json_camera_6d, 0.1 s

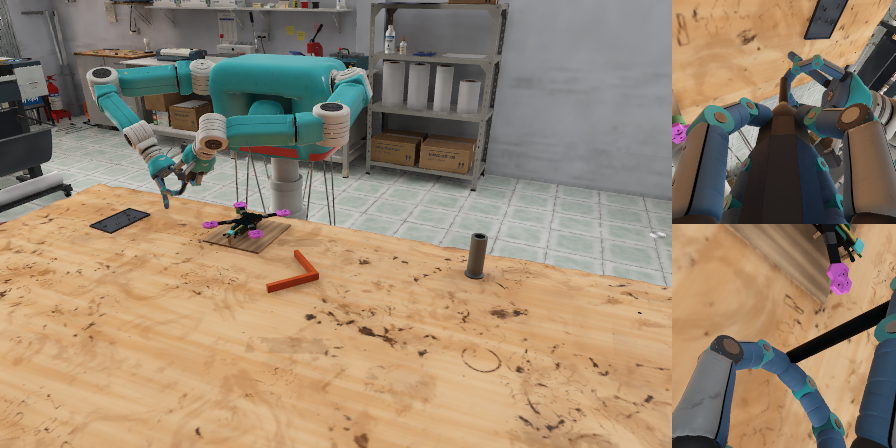R -461 -87 1406, 57 82 0, -53 37 -76, 0, tips 0 -4 111, 93 0 112, 0 2 110, -90 0 114. L -397 -139 1303, -49 38 79, -83 8 -55, 28, tips 0 21 122, 21 0 122, 0 -21 122, -20 0 122. Base. Camera 635, 0 -90 -44
{"right": {"position": [-0.461, -0.087, 1.406], "rotation": [0.631, -0.430, -0.646, -0.530, 0.369, -0.763], "gripper": 0.000, "thumb": [0.000, -0.004, 0.111], "index": [0.093, 0.000, 0.112], "middle": [0.000, 0.002, 0.110], "ring": [-0.090, 0.000, 0.114]}, "left": {"position": [-0.397, -0.139, 1.303], "rotation": [0.271, 0.922, -0.276, -0.829, 0.078, -0.554], "gripper": 0.028, "thumb": [0.000, 0.021, 0.122], "index": [0.021, 0.000, 0.122], "middle": [0.000, -0.021, 0.122], "ring": [-0.020, 0.000, 0.122]}, "base": [0.000, 0.000, 0.000]}

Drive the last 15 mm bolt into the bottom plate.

{"right": {"position": [-0.461, -0.088, 1.405], "rotation": [0.631, -0.431, -0.645, -0.530, 0.368, -0.764], "gripper": 0.000, "thumb": [0.000, 0.000, 0.108], "index": [0.093, 0.000, 0.112], "middle": [0.000, -0.002, 0.107], "ring": [-0.093, 0.000, 0.112]}, "left": {"position": [-0.398, -0.140, 1.303], "rotation": [0.303, 0.918, -0.256, -0.818, 0.113, -0.563], "gripper": 0.013, "thumb": [0.000, -0.005, 0.105], "index": [-0.015, 0.002, 0.094], "middle": [-0.002, 0.015, 0.095], "ring": [0.015, 0.003, 0.096]}, "base": [0.000, 0.000, 0.000]}
